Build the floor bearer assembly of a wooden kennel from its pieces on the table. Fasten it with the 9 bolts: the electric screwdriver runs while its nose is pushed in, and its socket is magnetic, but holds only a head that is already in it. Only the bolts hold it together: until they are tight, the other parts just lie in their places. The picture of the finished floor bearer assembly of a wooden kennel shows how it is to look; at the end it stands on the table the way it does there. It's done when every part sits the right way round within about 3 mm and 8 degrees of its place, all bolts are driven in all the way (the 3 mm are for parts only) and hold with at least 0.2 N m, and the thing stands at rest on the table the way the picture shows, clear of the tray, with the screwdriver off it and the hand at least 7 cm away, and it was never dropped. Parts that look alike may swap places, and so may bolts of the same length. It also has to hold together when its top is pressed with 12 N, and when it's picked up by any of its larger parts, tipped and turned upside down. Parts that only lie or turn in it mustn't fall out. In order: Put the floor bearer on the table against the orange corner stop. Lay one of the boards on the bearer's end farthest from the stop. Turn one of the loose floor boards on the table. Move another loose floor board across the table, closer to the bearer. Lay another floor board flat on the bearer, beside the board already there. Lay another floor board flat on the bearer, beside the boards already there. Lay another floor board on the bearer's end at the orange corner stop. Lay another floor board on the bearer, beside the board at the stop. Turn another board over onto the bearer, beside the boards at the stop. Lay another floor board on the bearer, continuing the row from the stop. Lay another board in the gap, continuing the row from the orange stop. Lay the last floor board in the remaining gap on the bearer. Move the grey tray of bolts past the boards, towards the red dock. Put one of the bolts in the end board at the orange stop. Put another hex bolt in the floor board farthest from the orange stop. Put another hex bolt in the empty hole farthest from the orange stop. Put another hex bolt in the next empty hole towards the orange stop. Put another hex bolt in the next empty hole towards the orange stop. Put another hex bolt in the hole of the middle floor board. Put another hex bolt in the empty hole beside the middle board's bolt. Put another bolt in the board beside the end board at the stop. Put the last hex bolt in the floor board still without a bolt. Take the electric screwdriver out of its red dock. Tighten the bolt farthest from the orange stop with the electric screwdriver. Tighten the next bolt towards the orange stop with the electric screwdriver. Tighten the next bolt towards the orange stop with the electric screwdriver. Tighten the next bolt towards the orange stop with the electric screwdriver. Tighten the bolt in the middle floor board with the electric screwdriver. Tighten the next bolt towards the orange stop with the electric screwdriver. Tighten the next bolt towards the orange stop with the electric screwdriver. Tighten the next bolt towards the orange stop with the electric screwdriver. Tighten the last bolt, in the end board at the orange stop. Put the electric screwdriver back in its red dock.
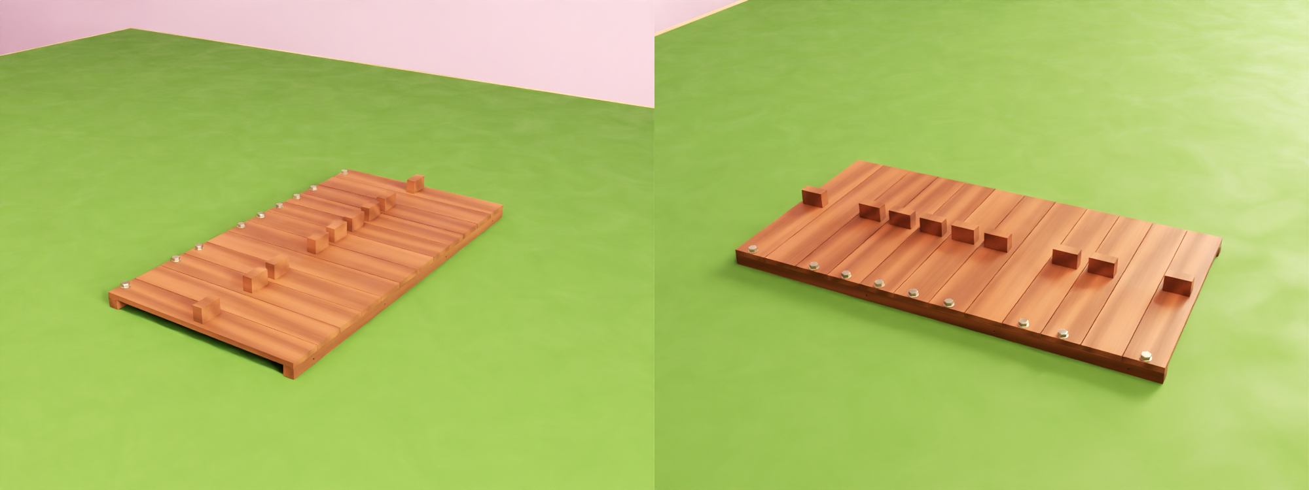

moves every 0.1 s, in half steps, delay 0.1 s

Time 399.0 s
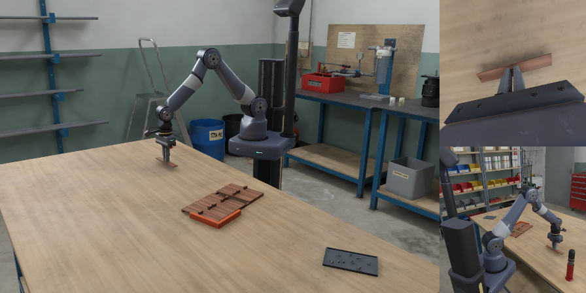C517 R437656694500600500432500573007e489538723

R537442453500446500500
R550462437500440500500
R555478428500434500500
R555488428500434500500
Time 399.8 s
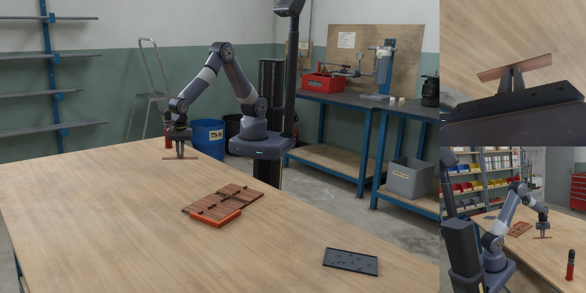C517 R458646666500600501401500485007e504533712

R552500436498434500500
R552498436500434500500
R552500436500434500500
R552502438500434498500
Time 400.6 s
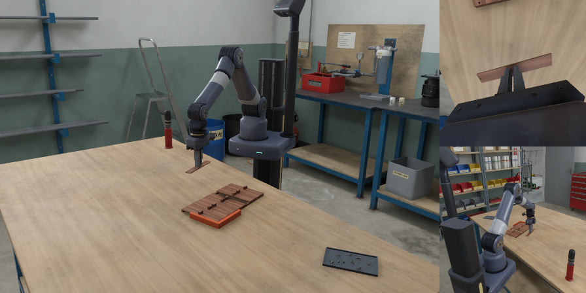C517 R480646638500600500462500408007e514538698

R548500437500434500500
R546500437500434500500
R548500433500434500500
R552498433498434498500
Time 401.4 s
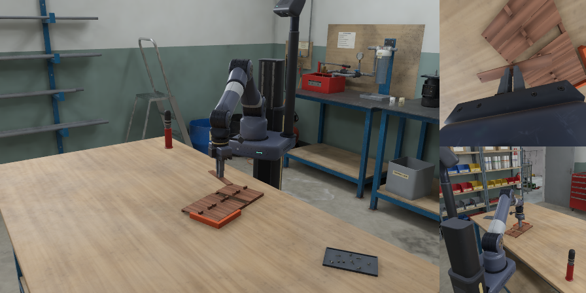C517 R504646607500600501559501419007e525552681

R541526449498452500500
R530542462498462500500
R513542481500480498500
R506532496
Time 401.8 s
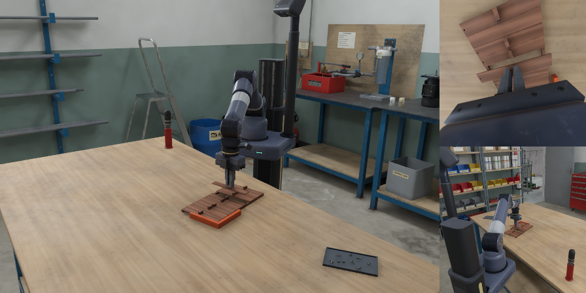C517 R511654598500600501579500439007e528562674

R500516502498500500500
hold
hold
hold
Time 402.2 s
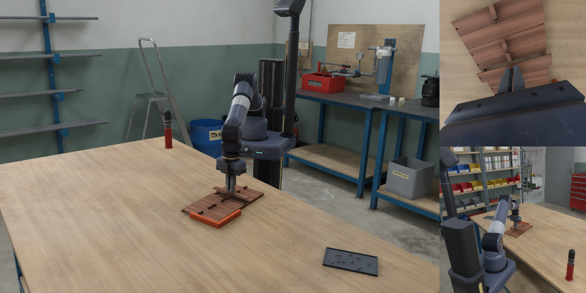C517 R511657598500600500579500439007e528563674

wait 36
R500502502502500498500
R500506502504500496500
R498510504506500496500
R498510504508500495500
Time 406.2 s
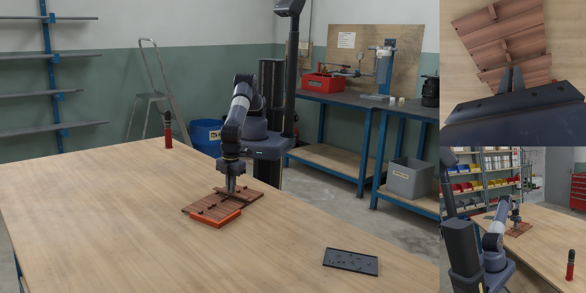C517 R511658598502600502579500439007e527565673

R500510504510500493500
R500510504508498493500
R500508502506498496500
R500504502504500498500
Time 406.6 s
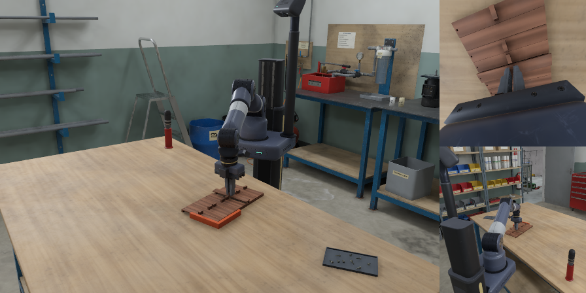C517 R511660599506599509580500439007e526571670

R498504502
hold
R500502502
hold
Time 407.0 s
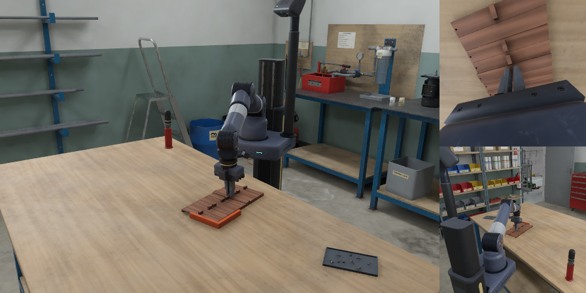C517 R511661599507599510579500439007e525572670

R498500500
hold
hold
R498496500
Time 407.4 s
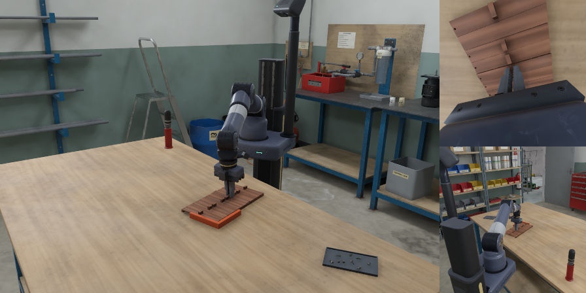C517 R510662598507599510579500439007e525573670

R498496500498500500500
R498498500496500502500
R498498500492500505500
R500500502490500507500
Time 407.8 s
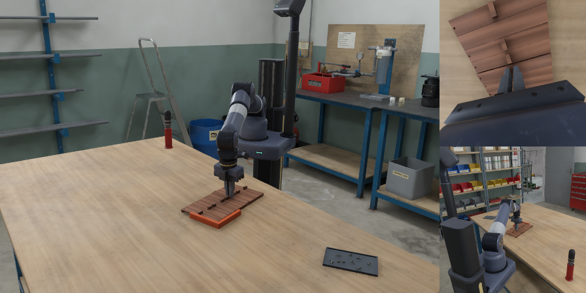C517 R510662598505600507579500439007e526571671

R500500504490500507500
R500500504492500507500
R500500502492500507500
hold
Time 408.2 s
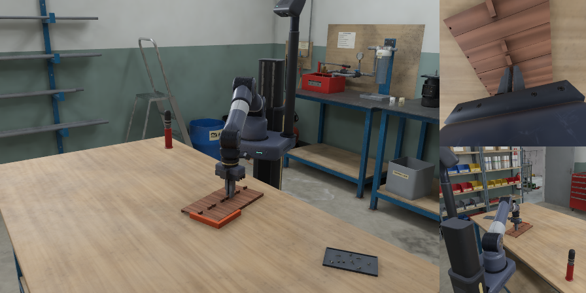C517 R510662598500600501579500439007e527566672

R500500502
R500500500
hold
hold
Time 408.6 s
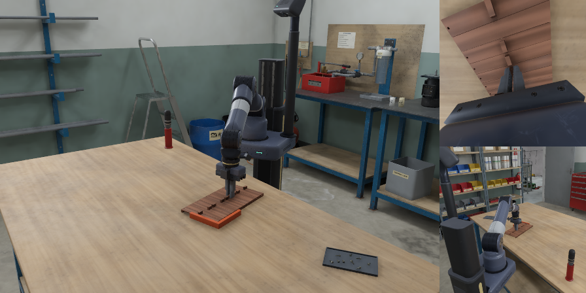C517 R510662598500600500579500439007e527566672

hold
R498502500
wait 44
R500502502498500500507
hold
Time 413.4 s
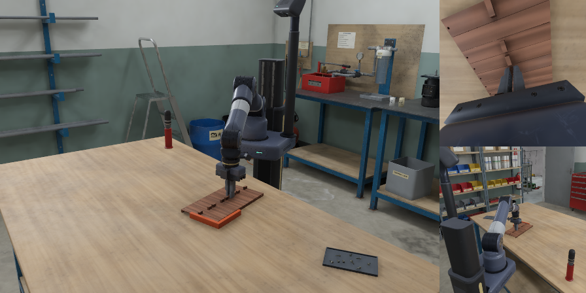C517 R510662598500600500579500439012e527566672

hold
R498494502
R498490502
R500486502
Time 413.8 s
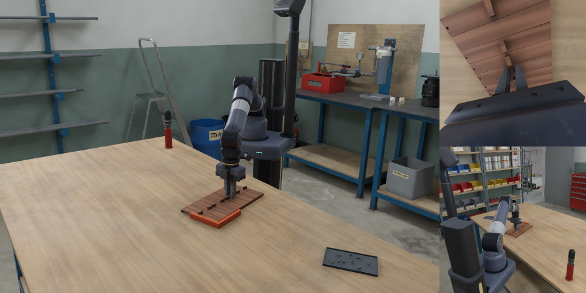C517 R510662598500600500579500439014e527566672

R500482502
R500478502
R500474502
R500478504
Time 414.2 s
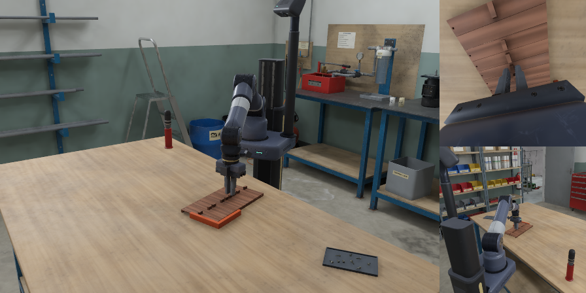C517 R510658598500600500579500439014e528563673

R500484504
hold
hold
hold
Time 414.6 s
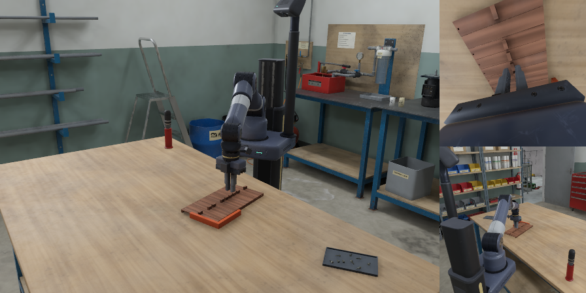C517 R510656598500600500579500439014e528562674

R498498502
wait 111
R500488502
R500470500
R500448500
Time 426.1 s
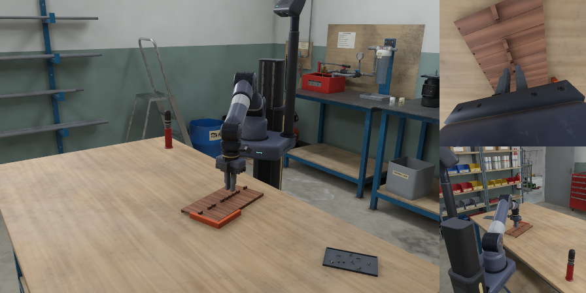C517 R510653598500600500579500439014e528561675

R500432502
R500416504
R502408504
R500402502
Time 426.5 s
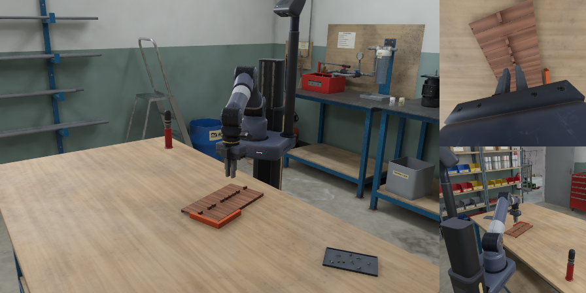C517 R511636598500600499579500439014e529554678

R498404502
R496402500
R498400498
R500410500
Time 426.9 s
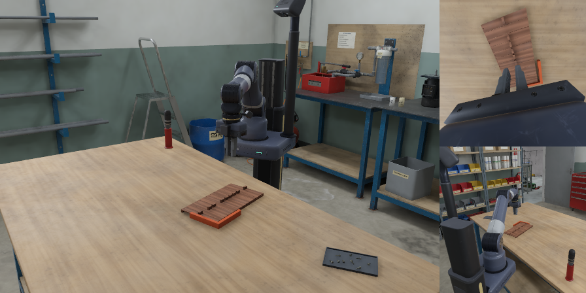C517 R510614598500600500579500439014e529551681

R500424506
R500442506
R500460504
R500478502
